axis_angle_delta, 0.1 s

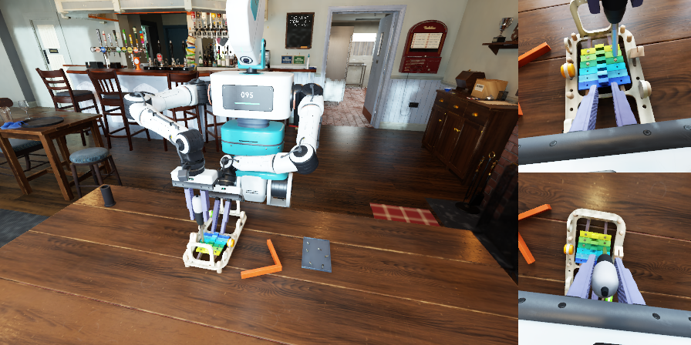R 494 -77 154, -1 0 -100, -1 -100 0, 34. L 421 -47 44, 65 0 -76, -1 -100 0, 25. Base. Camera 1101 245 644, -88 -18 -45, -20 98 1

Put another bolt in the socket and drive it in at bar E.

right position: 0.2 0.0 0.4; gripper: 2.4
left position: 0.0 0.0 -0.3; rotation: 0.05 1.00 0.04 0.3
base: 0.0 0.0 0.0
